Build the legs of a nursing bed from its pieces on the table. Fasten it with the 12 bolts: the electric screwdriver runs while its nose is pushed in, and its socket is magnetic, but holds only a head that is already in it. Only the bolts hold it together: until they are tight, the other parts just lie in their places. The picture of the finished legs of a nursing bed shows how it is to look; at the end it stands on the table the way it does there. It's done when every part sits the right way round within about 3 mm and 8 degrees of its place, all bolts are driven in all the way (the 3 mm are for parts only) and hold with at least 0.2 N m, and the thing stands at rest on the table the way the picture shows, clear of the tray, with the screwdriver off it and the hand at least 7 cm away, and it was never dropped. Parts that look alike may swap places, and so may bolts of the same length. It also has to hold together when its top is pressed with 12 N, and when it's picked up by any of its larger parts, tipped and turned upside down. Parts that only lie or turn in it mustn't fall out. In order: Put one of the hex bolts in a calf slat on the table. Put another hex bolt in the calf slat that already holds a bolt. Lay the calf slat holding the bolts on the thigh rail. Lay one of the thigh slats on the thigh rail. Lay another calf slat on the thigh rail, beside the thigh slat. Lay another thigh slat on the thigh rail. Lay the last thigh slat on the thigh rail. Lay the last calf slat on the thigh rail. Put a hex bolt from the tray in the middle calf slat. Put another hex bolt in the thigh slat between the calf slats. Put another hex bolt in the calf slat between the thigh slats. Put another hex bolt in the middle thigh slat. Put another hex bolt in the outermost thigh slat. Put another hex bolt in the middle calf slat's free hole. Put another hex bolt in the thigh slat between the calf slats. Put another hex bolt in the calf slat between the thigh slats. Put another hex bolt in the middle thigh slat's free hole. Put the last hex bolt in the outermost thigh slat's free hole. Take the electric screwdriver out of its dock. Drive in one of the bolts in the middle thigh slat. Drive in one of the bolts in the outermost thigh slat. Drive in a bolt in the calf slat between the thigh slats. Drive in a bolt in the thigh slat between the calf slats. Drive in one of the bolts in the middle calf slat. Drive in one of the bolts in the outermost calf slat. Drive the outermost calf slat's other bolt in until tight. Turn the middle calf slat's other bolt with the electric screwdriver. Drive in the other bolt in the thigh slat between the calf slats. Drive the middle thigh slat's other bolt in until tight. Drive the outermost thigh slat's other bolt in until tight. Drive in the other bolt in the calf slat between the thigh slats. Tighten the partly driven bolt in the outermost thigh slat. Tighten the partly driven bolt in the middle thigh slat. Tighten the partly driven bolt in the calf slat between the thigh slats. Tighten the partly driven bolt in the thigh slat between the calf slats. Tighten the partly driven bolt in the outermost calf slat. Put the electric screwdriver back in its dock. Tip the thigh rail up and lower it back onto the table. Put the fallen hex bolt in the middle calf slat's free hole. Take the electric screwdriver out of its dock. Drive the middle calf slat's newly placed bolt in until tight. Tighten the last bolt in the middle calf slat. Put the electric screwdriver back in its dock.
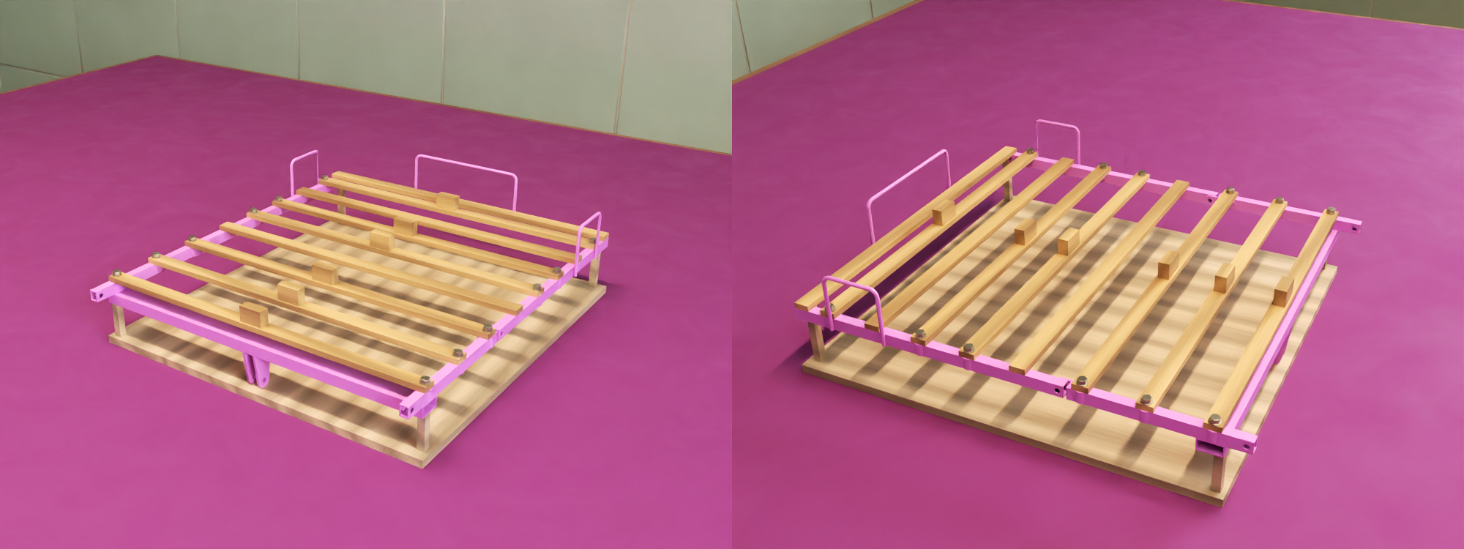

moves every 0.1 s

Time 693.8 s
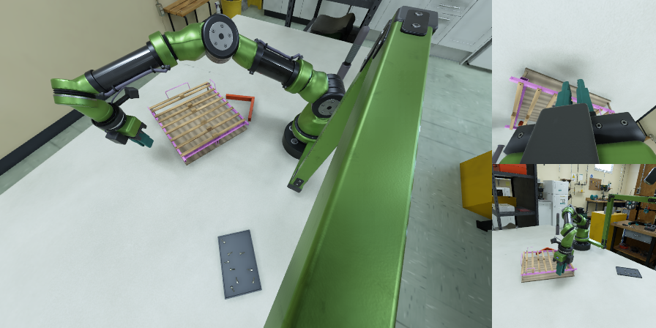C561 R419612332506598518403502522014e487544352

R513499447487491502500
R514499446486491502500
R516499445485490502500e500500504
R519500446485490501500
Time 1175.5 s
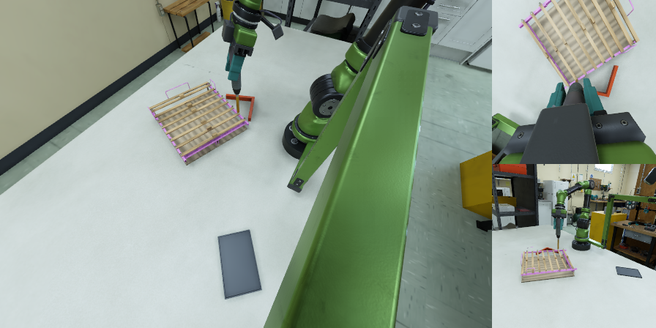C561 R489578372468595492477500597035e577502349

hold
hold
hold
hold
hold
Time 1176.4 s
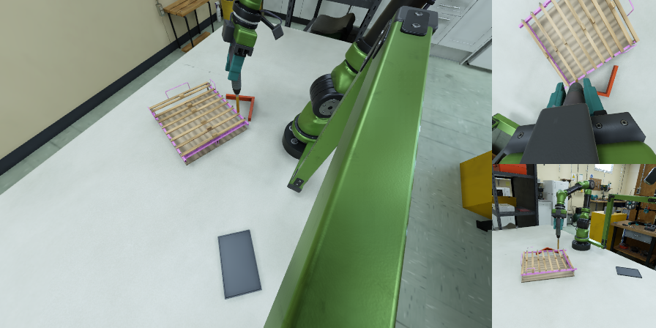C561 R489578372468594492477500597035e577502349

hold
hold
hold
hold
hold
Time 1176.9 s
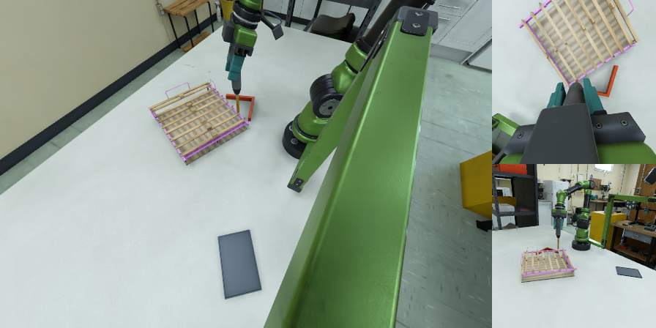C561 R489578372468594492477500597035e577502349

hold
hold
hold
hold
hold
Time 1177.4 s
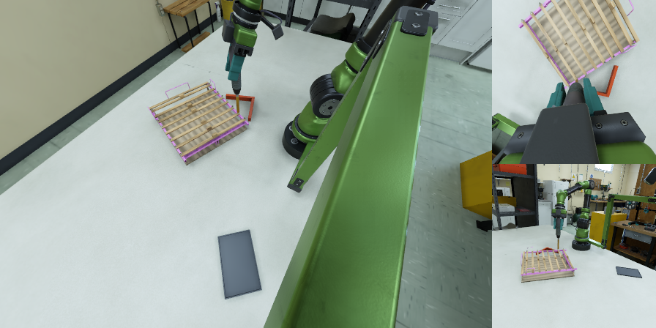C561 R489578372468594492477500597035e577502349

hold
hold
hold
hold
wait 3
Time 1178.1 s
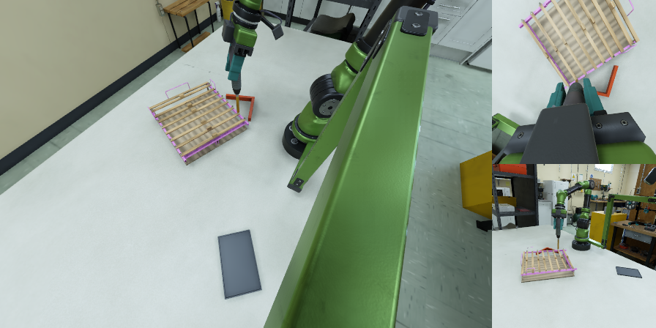C561 R489578372468594492477500597035e577502349

hold
R500499499500498500500
R500497498500495500500
R499495496500487500500
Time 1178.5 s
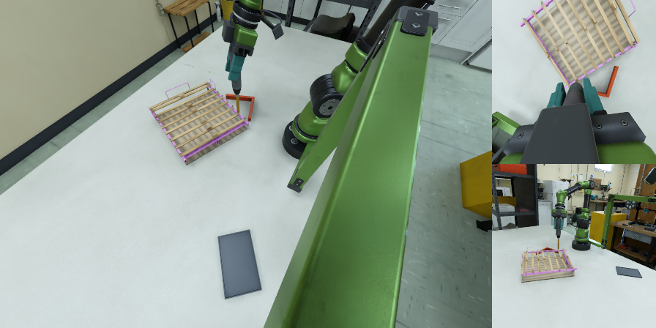C561 R489578372469595491475500597035e577502349

R498494494501480500500
R498495494501479500500
R498496495500482500500
R499498497500489500500
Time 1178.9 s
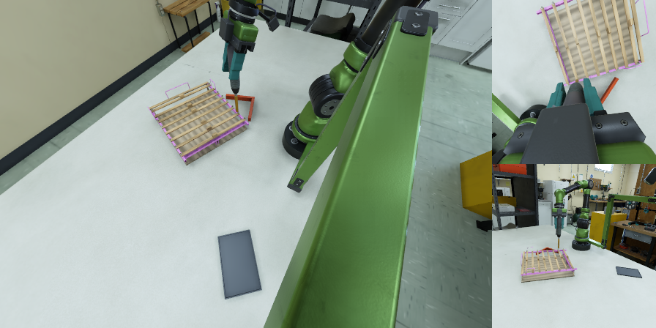C561 R488576369472595484450500587035e574501351

hold
R500499500
hold
hold
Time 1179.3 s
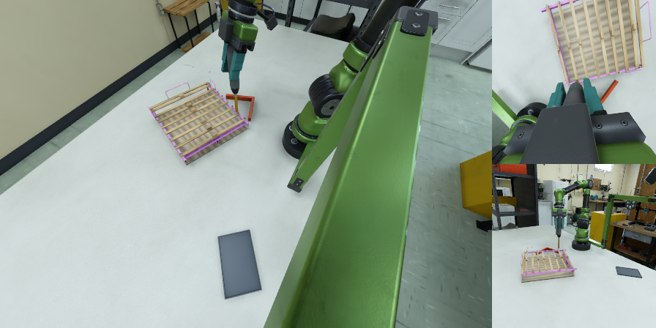C561 R488576369473595482445500583035e574501351

hold
hold
hold
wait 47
R501499501
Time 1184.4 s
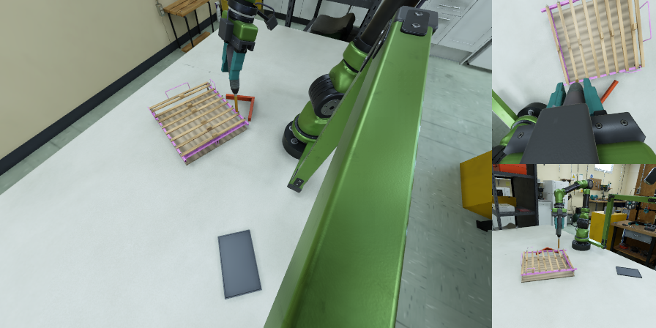C561 R488576369473595482445500583035e574501351

R502500502
R503502503
R503503504
R503503503
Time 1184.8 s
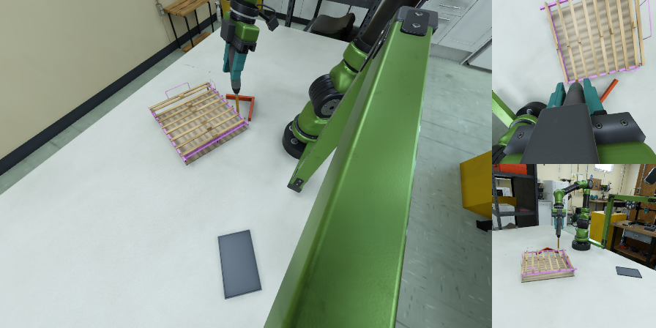C561 R489577370473595482445500583035e574501351

hold
R500501500
hold
R500501500
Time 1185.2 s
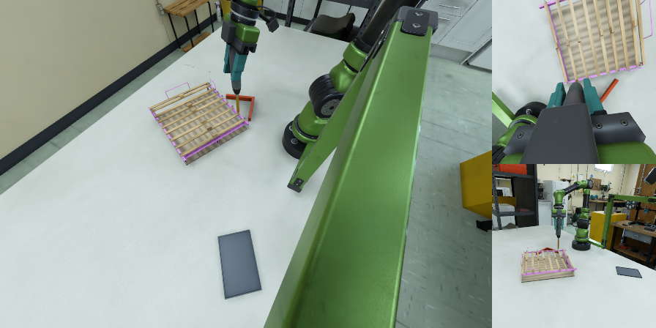C561 R489578370473595482445500583035e574501351

R500502500
hold
hold
hold
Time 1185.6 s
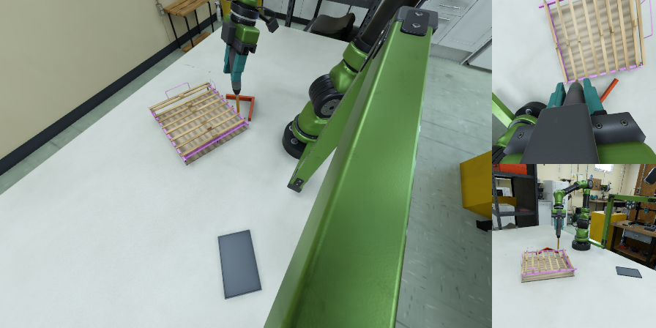C561 R489578370473595483445500583035e574501351

hold
hold
R500501500
R501501500
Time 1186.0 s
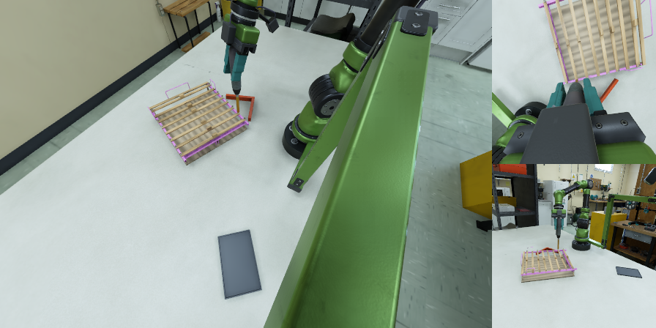C561 R490578370473595483445500583035e574501351

hold
hold
hold
hold
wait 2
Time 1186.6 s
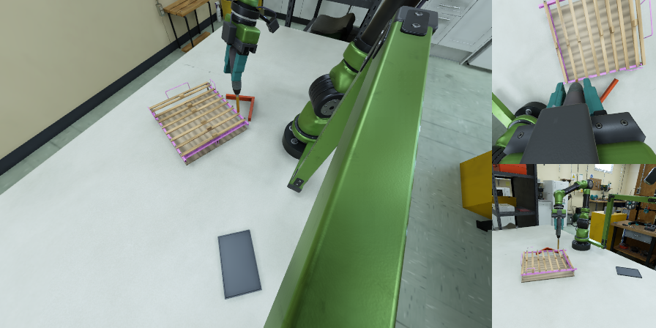C561 R490578370473595482445500583035e574501351

hold
hold
hold
hold
hold
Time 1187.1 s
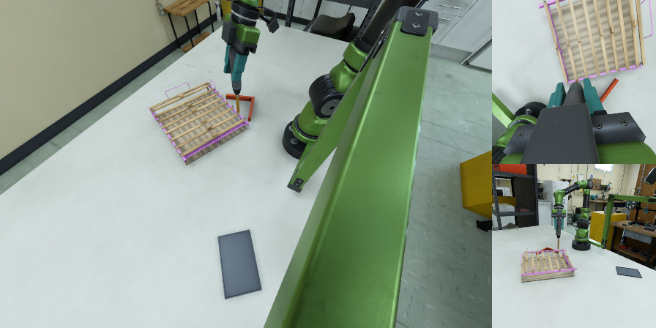C561 R490578370473595482445500583035e574501351

hold
hold
hold
hold
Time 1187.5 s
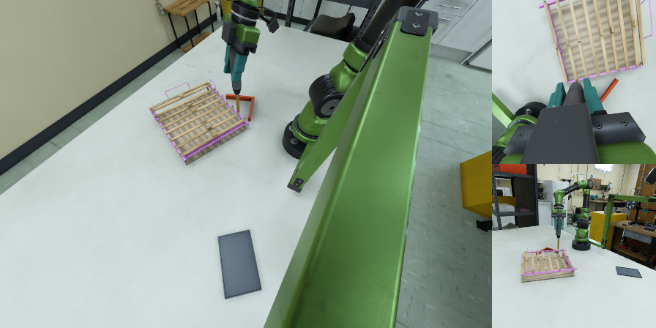C561 R490578370473595482445500583035e574501351

hold
hold
hold
hold
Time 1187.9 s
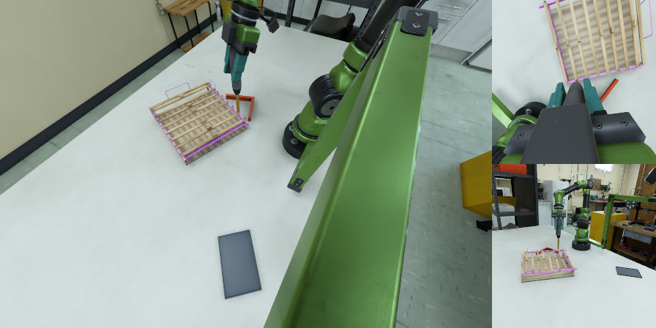C561 R490578370473595482445500583035e574501351

hold
hold
hold
hold
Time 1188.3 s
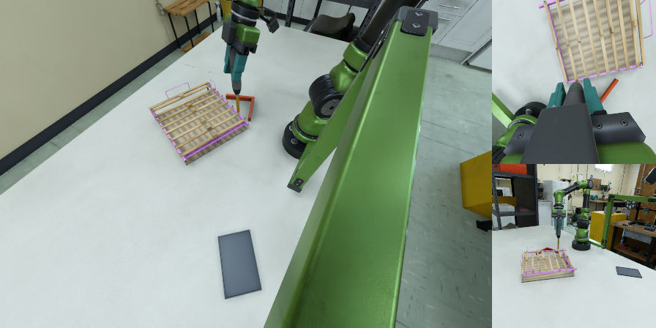C561 R490578370473595482445500583035e574501351

hold
hold
hold
hold
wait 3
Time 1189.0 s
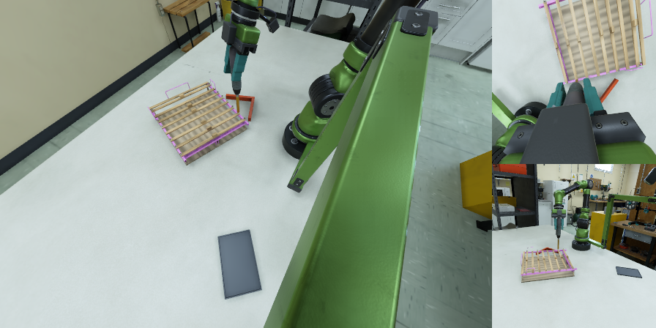C561 R490578370473595482445500583035e574501351

R500501500500501500500
R500499501500503500500
R499497502499507500500
R498493503499514500500
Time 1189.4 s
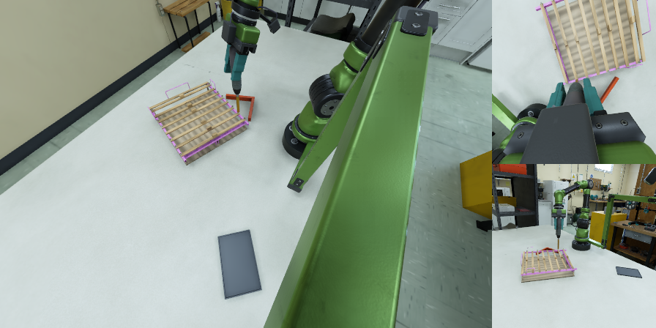C561 R489577371472594484451500587035e574501351

R498491504500520500500e508502498
R498493506500525500500
R498495506500526500500
R499496507500526500500
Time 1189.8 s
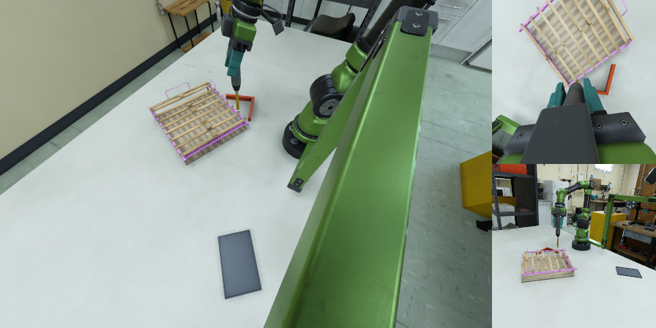C561 R489575373468595495485500599035e577502349

R499497506500523500500
R499500505500519500500
R499502503500513500500
R500503501500507500500
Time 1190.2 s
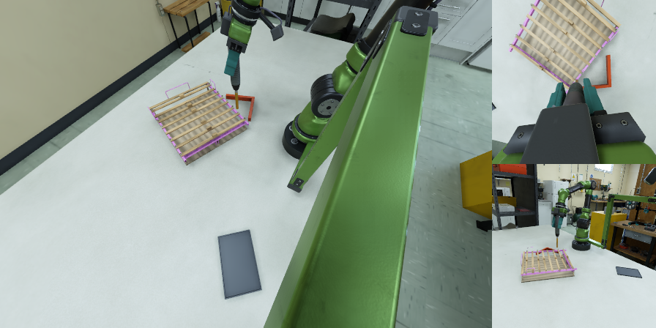C561 R488575375467594503510500600035e577502346

R500503501500503500500
hold
hold
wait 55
R501500498
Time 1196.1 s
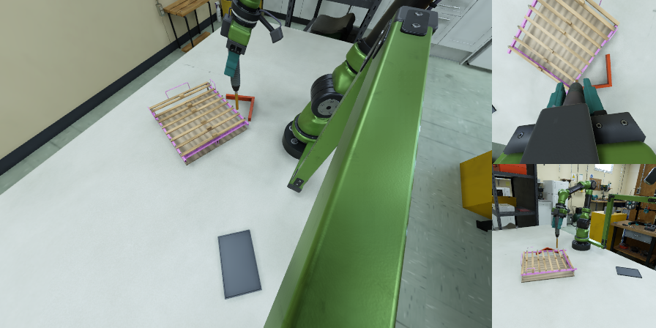C561 R488576375467594504511500599035e577502346

R502500497
R502501496
R502502496
R502502497
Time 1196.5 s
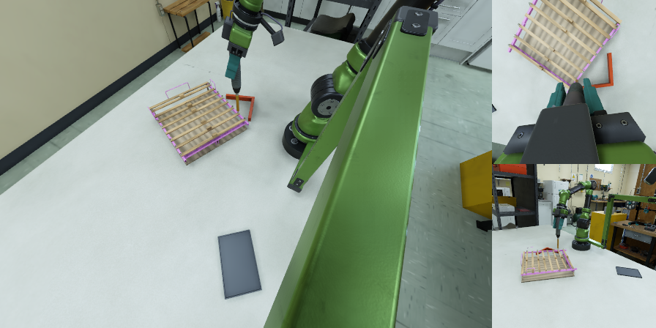C561 R489577373467594504511500599035e578502346

R501501498
R500501499
R500501500
R500501500
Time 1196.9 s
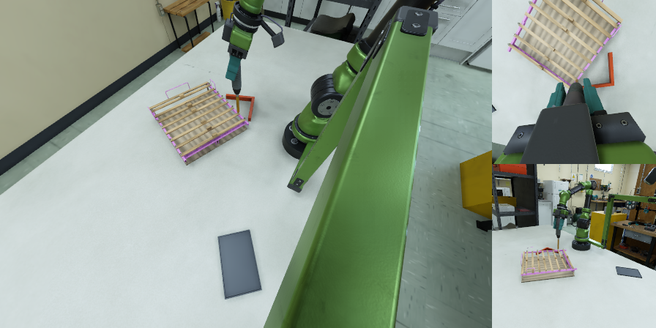C561 R489578373467594504511500599035e578502346

R500501500
hold
hold
R500499501
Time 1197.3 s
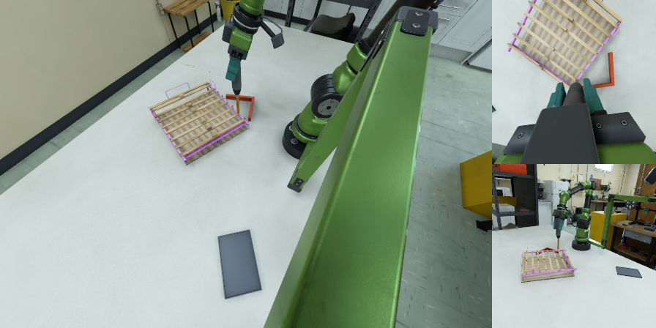C561 R489578373467594504511500599035e578502346

hold
hold
R501500500
hold
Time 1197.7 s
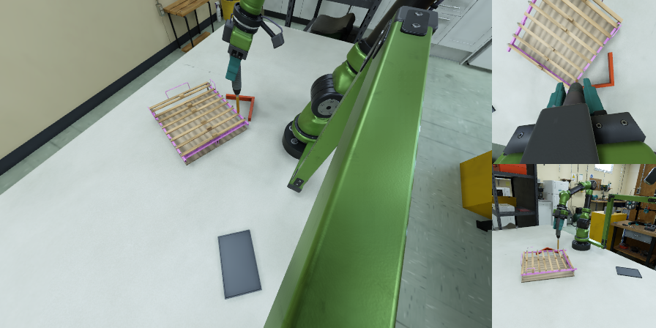C561 R489578373467594504511500599035e578502346

hold
R500500500
hold
hold
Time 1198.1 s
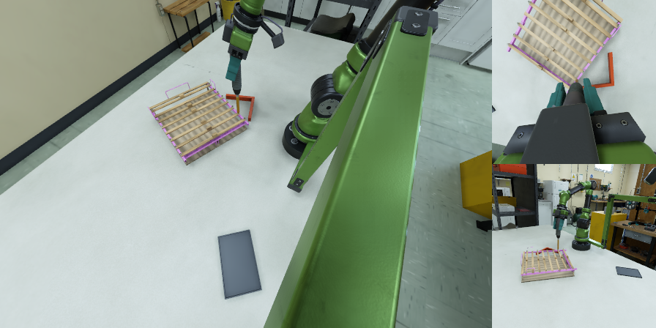C561 R489578373467594504511500599035e578502346

hold
hold
hold
hold
hold
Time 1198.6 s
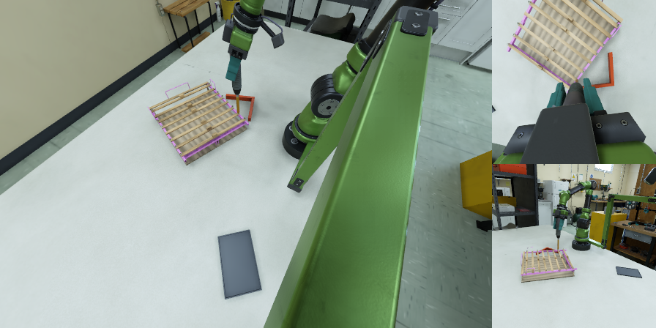C561 R489578373467594504511500599035e578502346

hold
hold
hold
hold
hold
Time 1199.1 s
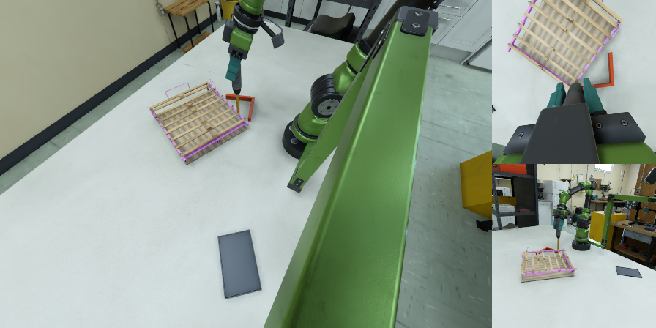C561 R489578373467594504511500599035e578502346

hold
hold
hold
hold
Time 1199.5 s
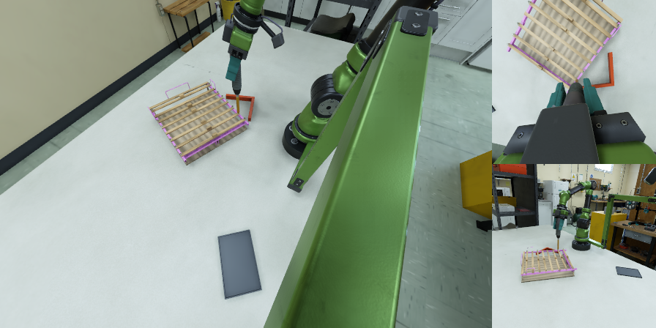C561 R489578373467594504511500599035e578502346

hold
hold
hold
hold
hold
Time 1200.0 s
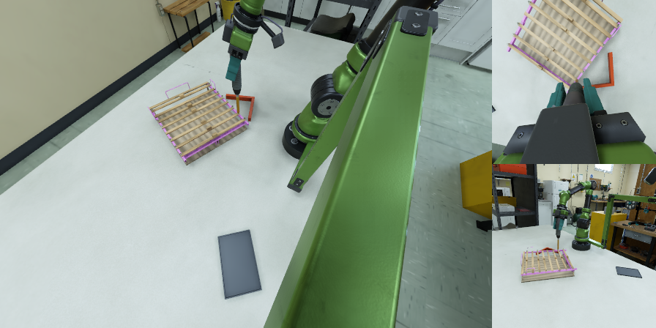C561 R489578373467594504511500599035e578502346

hold
hold
R500501500
R500502499
R501504499
